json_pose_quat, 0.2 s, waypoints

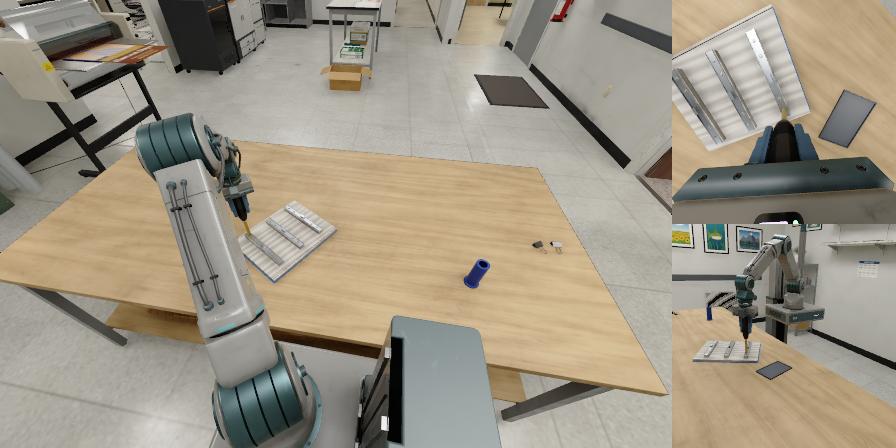R 363 -515 157, -1 2 -100, 76 65 0, 29. Base. Head -80 47. Camera -63 72 785, 12 -67 -73, -98 -17 0
{"arm": {"position": [0.363, -0.515, 0.157], "rotation": [0.011, -0.418, -0.909, -0.006], "gripper": 0.029}, "base": [0.000, 0.000, 0.000], "head": [-1.395, 0.816]}

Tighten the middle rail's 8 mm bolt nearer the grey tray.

{"arm": {"position": [0.363, -0.515, 0.152], "rotation": [0.010, -0.418, -0.909, -0.007], "gripper": 0.019}}
